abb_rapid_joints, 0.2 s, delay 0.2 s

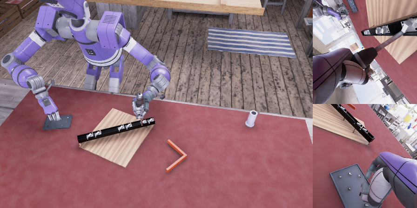R joints 85 39 -67 110 54 -61 16, 500 -36 42, -1 1 -100, 66 75 0, 3, tips 18 34 107, 18 61 108, 7 43 74, -10 40 66. L joints 19 46 35 104 99 -53 -138, 520 453 176, 96 20 -19, -17 97 16, 0, tips 37 -65 102, 20 -35 71, 5 -35 70, -9 -31 66. Torso joints 358. Base. Camera 1317 710 1082, -70 -15 -70, -21 98 -1
T_ROB_R: MoveAbsJ [84.7,39.5,-67.1,109.9,54.1,-61.2,16.2], vmax, fine, tool0;
T_ROB_R: g_MoveTo 3.4;
T_ROB_R: Set_thumb [17.7,33.6,106.6];
T_ROB_R: Set_index [18.2,60.7,107.6];
T_ROB_R: Set_middle [6.6,43.3,74.0];
T_ROB_R: Set_ring [-9.9,40.4,65.7];
T_ROB_L: MoveAbsJ [18.9,45.9,34.7,103.6,99.4,-53.2,-138.1], vmax, fine, tool0;
T_ROB_L: g_MoveTo 0.0;
T_ROB_L: Set_thumb [37.0,-65.4,101.5];
T_ROB_L: Set_index [19.8,-35.4,71.4];
T_ROB_L: Set_middle [5.4,-34.7,70.2];
T_ROB_L: Set_ring [-9.3,-30.6,66.2];
Set_torso [357.8];
Set_base [0.0,0.0,0.0];

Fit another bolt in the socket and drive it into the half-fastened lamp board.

T_ROB_R: MoveAbsJ [79.2,35.5,-65.1,118.0,31.6,-78.2,49.7], vmax, fine, tool0;
T_ROB_R: Set_thumb [17.6,33.7,106.6];
T_ROB_R: Set_index [18.1,60.5,107.6];
T_ROB_R: Set_middle [6.6,43.2,73.8];
T_ROB_R: Set_ring [-9.8,40.4,65.8];
T_ROB_L: MoveAbsJ [18.8,46.2,34.7,103.6,99.3,-53.2,-137.6], vmax, fine, tool0;
T_ROB_L: Set_thumb [34.0,-72.4,98.5];
T_ROB_L: Set_index [21.8,-43.0,54.4];
T_ROB_L: Set_middle [6.3,-42.6,56.4];
T_ROB_L: Set_ring [-10.9,-42.6,50.2];
